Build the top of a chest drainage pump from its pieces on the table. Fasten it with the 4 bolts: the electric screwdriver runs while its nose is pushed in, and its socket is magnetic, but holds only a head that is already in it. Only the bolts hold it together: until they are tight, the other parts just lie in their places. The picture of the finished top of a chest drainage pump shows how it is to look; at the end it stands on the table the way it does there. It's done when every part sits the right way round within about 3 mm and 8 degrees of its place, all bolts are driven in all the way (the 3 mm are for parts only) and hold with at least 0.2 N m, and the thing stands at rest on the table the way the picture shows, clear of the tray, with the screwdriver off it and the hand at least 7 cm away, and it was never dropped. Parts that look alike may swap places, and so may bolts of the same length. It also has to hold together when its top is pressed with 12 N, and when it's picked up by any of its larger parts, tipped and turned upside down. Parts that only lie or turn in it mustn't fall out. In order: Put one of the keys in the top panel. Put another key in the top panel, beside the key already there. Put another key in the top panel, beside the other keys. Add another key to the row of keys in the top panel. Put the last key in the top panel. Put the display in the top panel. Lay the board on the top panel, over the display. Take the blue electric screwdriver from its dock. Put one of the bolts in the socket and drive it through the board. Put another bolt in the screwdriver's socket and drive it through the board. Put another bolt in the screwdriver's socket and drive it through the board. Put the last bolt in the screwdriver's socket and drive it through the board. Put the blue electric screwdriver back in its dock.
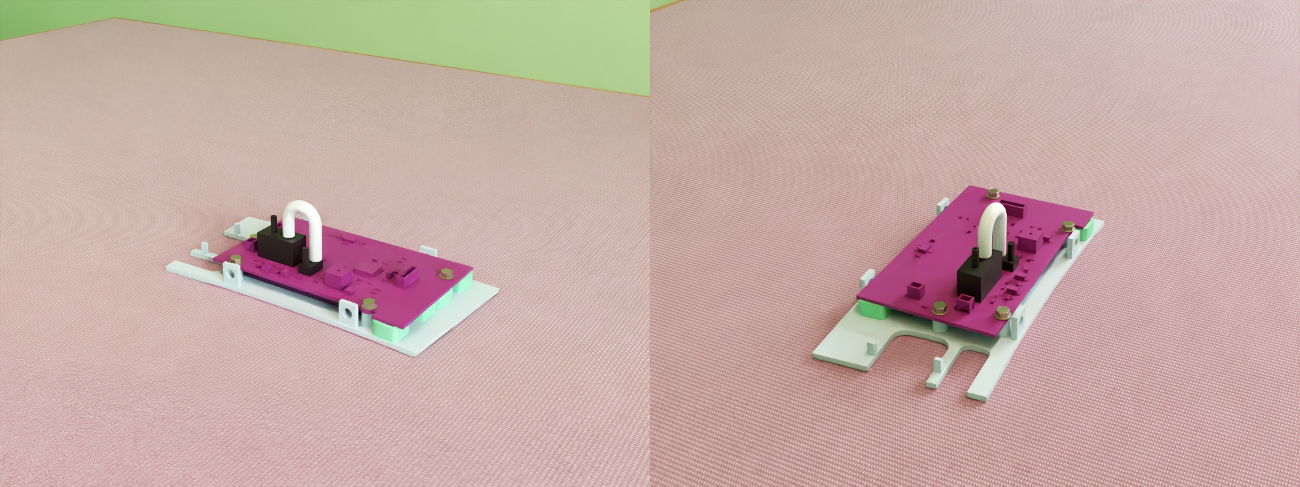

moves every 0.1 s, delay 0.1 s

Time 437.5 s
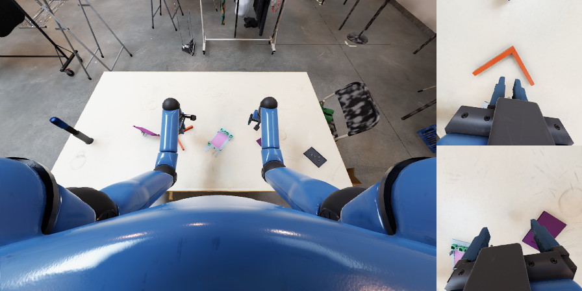C563 R563690377501599516592505461089e559643288 L445688368499600507517494598020e446643286 E500563

R524509472493529503500 L496498501501499501500
R522508474493527503500 L500499500
R519507475493525502500
R515506481495519501500
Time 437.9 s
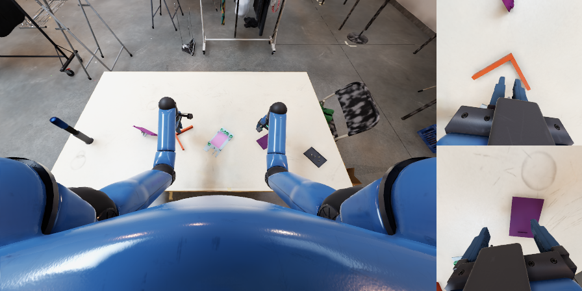C563 R574694365501600505567503426089e562645283 L442687369498600507515493599020e446643286 E500563

R510504488497512501500
R505502493498506501500
R501500497499502500500
R500500500
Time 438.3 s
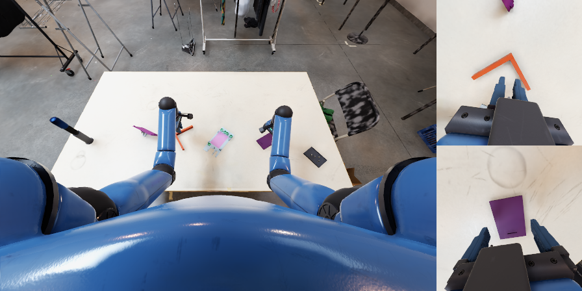C563 R577696360500600500553500415089e563645282 L442687369498600507515493599020e446643286 E500563

hold
hold
hold
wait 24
R500503500
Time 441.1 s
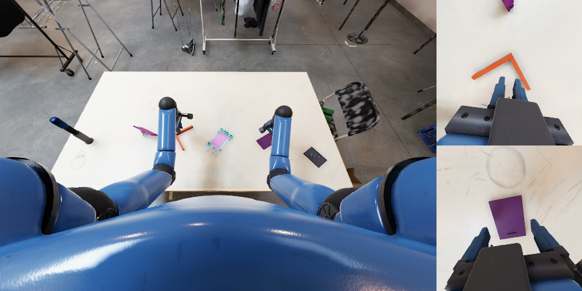C563 R577696361500600500554500416089e562645282 L443687369498600507515493599020e446643286 E500563

R501509500
R501515500
R501519500
R501518501
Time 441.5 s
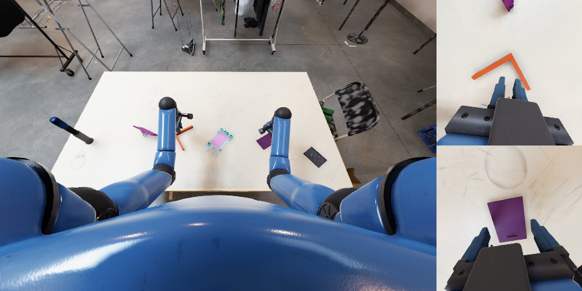C563 R578701361500600500554500416089e563645282 L443687369498600507515493599020e446643286 E500563

R501512501
R500506500
hold
hold
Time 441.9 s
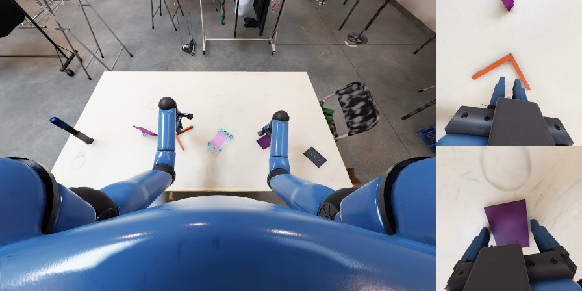C563 R578706361500600500554500416089e563645282 L442687369498600507515493599020e446643286 E500563

R500500500500500500460
R500500500500500501460
R500499500500500500460
R500499500500500500500
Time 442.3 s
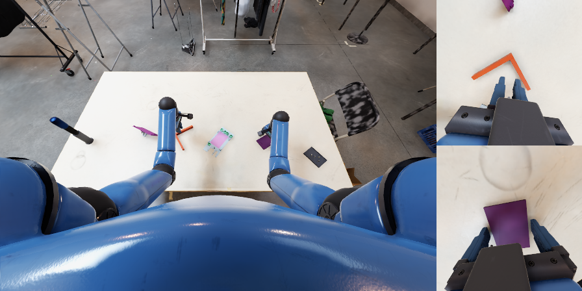C563 R578705361500600500554500416076e563645282 L442687369498600507515493599020e446643286 E500563

R500500500500500500460
R500500500500500500490
R500500500500500500490
R500500500500500500490
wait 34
R500496499
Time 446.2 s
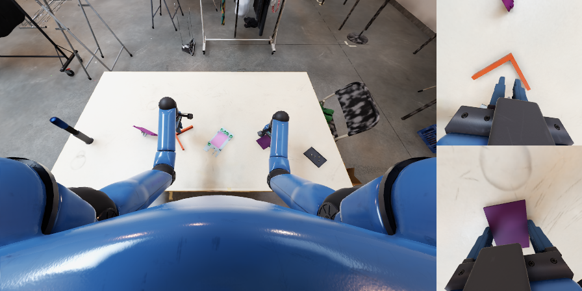C563 R578705361500600500554500416075e563645282 L443687369498600507515493599020e446643286 E500563

R499492500
R496486501
R490481501500498501500
R477482500500496501500
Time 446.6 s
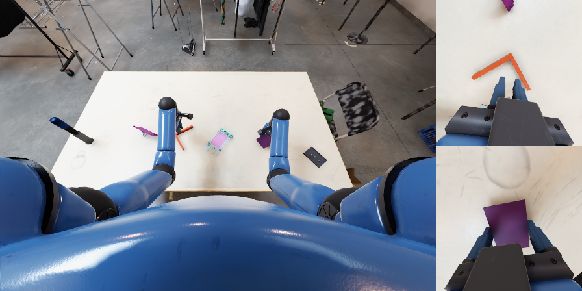C563 R576700361499600500555500416075e562645282 L442687369498600507515493599020e446643286 E500563

R465485500500495501500
R456489501499494501500
R450492502499494501500
R448494502499493501500
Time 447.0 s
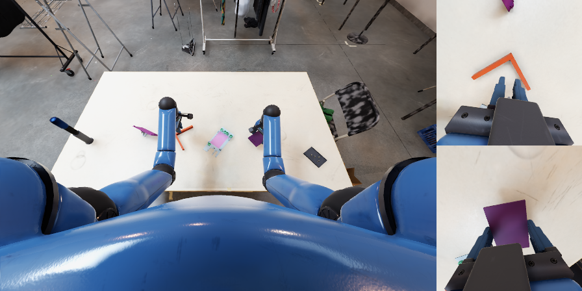C563 R557695362499600499562500421075e556645282 L443687369498600507515493599020e446643286 E500563

R448495501499492502500
R449497501500493502500
R450499501500493501500
R450501502499493501500
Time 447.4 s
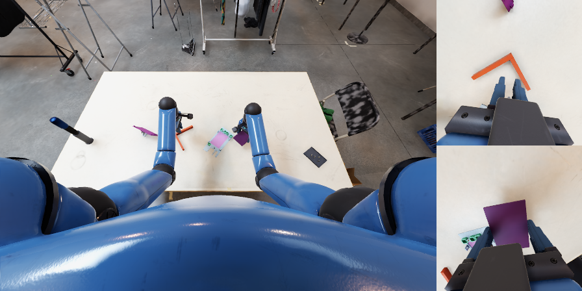C563 R534694362497600498570501429075e549644284 L442687369498600507515493599020e446643286 E500563

R449502503499493501500
R448504502499493502500
R450505502499493502500
R459507501500494501500
